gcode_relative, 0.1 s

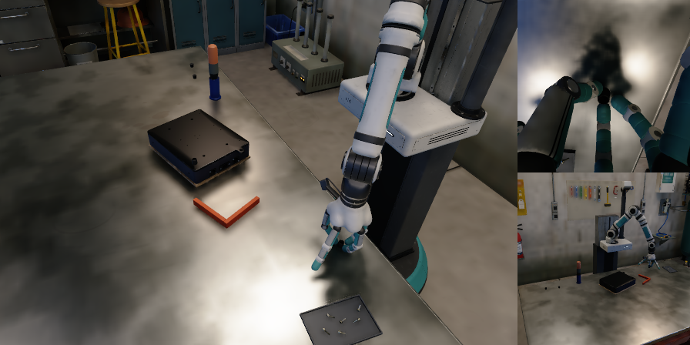R 401 304 17, 1 0 -100, -65 76 0, 18, tips 0 -16 147, 112 -36 129, 10 14 147, -10 14 147, -109 -35 132. Base. Camera 869 767 773, -34 -68 -65, -91 42 2

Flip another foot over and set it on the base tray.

G91 G1 X0.0 Y0.0 Z0.0 A0.0 B0.0 C0.0 S10.9
